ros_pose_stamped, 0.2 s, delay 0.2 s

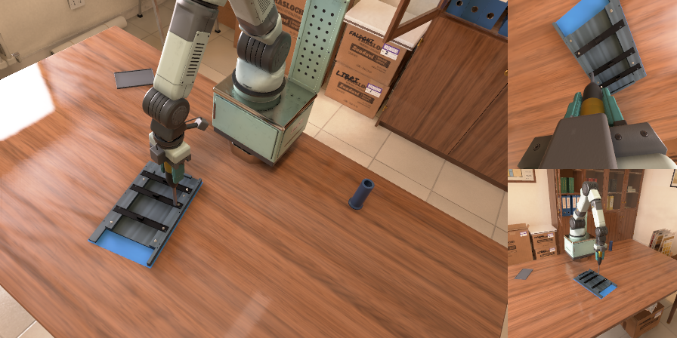R 386 -24 954, 0 0 -100, -13 -99 0, 37. Camera 781 397 1703, -56 -28 -78, -57 81 12
pose: {position: {x: 0.3860, y: -0.0243, z: 0.9541}, orientation: {x: -0.998, y: 0.064, z: 0.000, w: 0.000}}
gripper: {position: 0.0367}

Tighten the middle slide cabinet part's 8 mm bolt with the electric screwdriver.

pose: {position: {x: 0.3801, y: -0.0233, z: 0.9533}, orientation: {x: -0.998, y: 0.064, z: 0.000, w: 0.000}}
gripper: {position: 0.0000}
